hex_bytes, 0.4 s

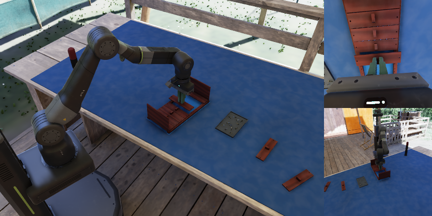R 83 903 1024, -1 100 0, -72 0 69, 7. Base. Camera 958, -1 68 73, 100 2 0

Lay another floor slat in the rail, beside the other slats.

8017C389480E804829FFF800800800
